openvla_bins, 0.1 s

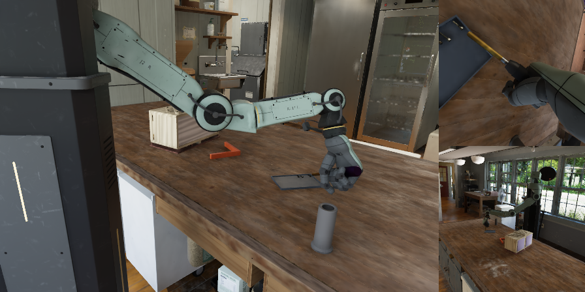R 311 136 832, -45 87 -20, 86 48 19, 0, tips 44 76 123, 27 50 77, 7 48 77, -13 45 71. Base. Camera 425, 2 -95 -32

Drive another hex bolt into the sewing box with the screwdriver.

121 126 127 128 131 135 0 128 128 128 128 128 128 128 128 128 128 128 128 128 128 128
